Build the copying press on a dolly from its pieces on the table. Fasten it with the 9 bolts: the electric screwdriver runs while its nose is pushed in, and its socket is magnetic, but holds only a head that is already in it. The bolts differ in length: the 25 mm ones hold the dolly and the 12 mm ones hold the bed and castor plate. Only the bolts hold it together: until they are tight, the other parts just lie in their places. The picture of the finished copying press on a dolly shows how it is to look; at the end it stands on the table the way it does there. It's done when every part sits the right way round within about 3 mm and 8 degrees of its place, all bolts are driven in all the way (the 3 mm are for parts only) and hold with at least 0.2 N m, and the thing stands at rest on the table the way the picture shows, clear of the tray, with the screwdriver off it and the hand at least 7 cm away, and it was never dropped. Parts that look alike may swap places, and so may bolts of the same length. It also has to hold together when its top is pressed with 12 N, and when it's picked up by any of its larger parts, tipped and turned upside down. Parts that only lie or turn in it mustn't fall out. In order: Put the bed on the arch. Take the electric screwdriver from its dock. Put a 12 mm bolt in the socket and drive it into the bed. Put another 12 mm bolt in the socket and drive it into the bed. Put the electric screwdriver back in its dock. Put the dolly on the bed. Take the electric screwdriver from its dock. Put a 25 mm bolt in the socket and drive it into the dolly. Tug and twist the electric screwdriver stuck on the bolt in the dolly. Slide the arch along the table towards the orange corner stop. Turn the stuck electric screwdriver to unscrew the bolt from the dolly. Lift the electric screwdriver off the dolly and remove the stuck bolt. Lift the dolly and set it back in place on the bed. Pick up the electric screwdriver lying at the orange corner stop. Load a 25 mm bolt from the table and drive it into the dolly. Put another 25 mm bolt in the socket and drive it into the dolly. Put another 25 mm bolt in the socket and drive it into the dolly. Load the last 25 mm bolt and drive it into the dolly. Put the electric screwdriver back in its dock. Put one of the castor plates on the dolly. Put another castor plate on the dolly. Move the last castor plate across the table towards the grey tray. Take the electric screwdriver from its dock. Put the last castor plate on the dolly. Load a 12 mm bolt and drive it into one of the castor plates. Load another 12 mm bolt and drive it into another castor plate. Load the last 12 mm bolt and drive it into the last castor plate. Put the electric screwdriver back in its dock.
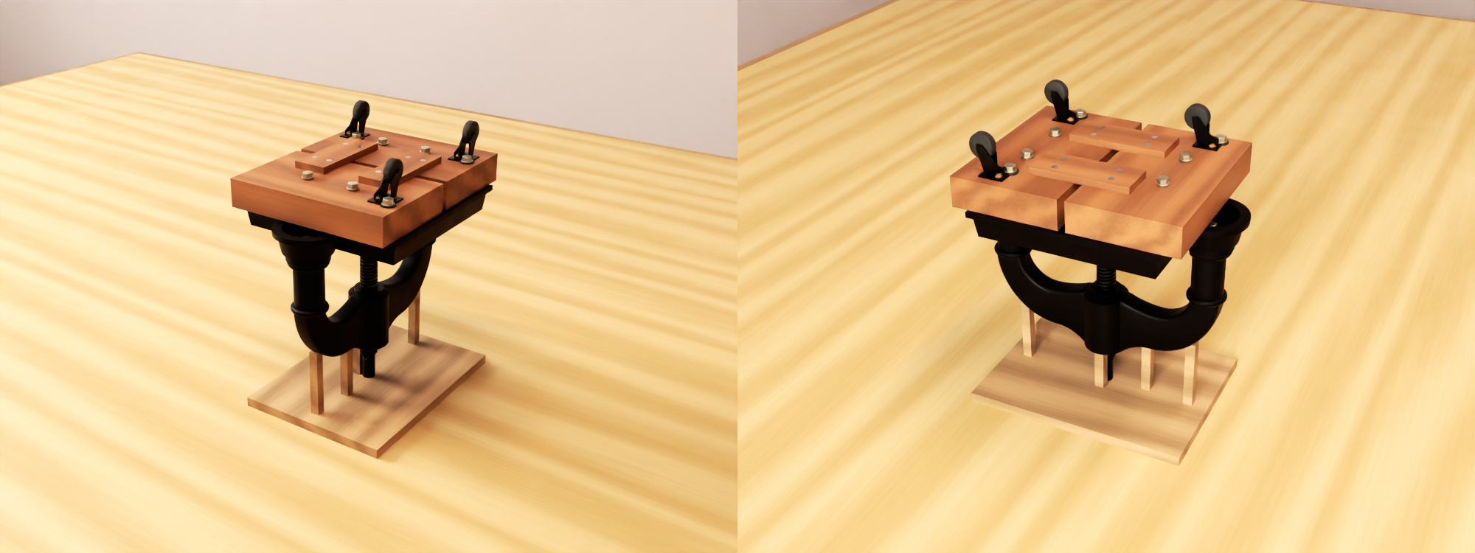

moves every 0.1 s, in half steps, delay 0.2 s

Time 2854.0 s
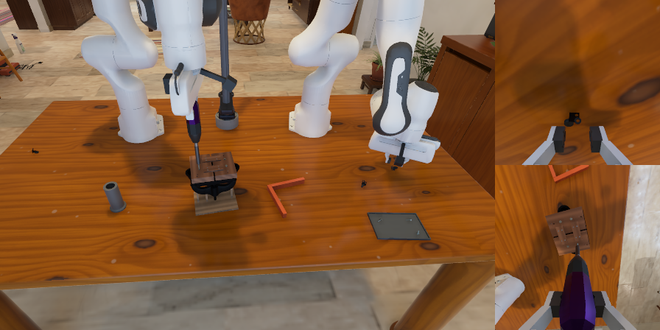C539 R468582405501600499497499400032e404499503 L633656451500600500410500544027e585510478

R501512501 L500520492500506500500
R500508500 L500520497
L500516500
R501502499 L501508501
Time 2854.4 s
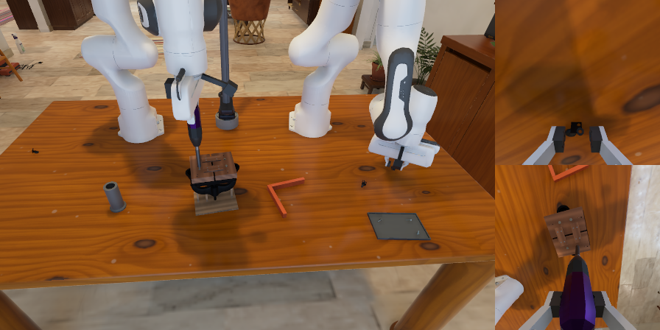C539 R469585406500600499497499400032e404499501 L633660449500600499413500549027e587513474

L500504500499500501491
R501500501
R499500501
L501500499500500500494
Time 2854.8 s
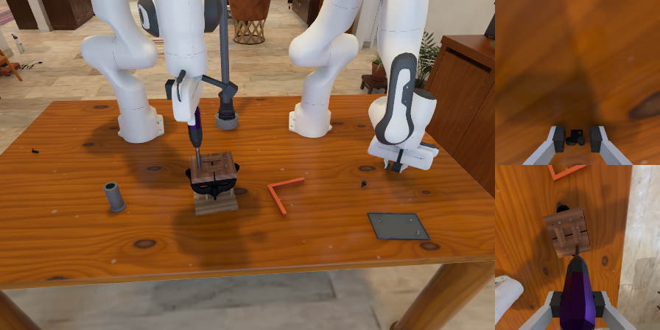C539 R469585405500600500497500400032e404499501 L633662449500600499413500549026e588514473

R497500500
R499500499 L500500500
hold
R501500499 L500500500500500500496
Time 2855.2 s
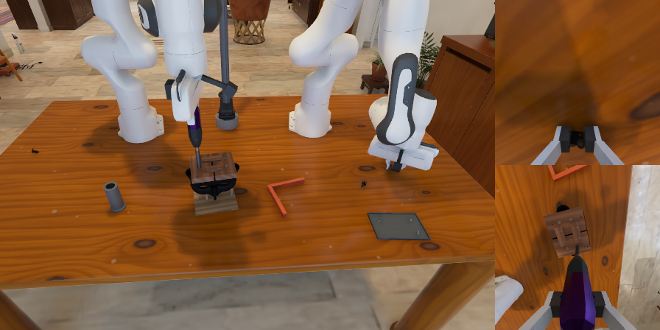C539 R469585406501600499497499400032e404499501 L634662449500600499413500548015e588514473

hold
hold
R500500503
R500504503
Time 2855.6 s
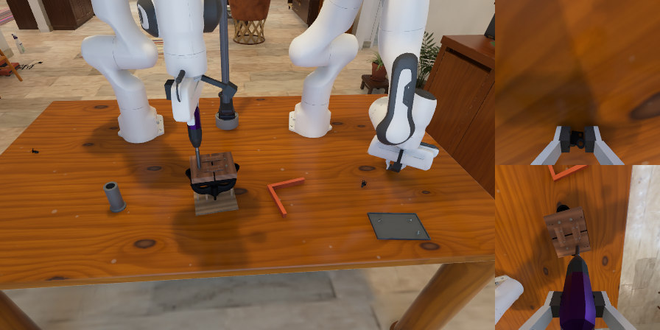C539 R469585405500600500497500400032e404499501 L634662449500600499413500548015e588514473

R501506501
R500510500
R500510500
hold
